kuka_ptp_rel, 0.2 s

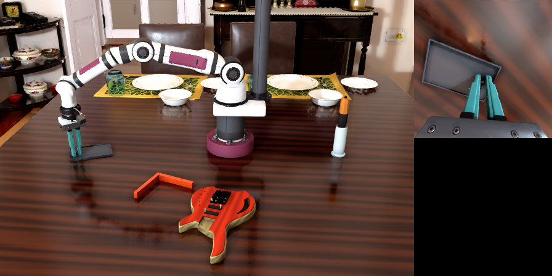R joints 81 69 51 -20 71 42, 90 -542 775, 0 0 -100, 62 -79 0, 10. Camera 1430 4 1467, -90 -6 -42, -6 100 -1

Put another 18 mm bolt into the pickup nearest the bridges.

GRIP(7.2)
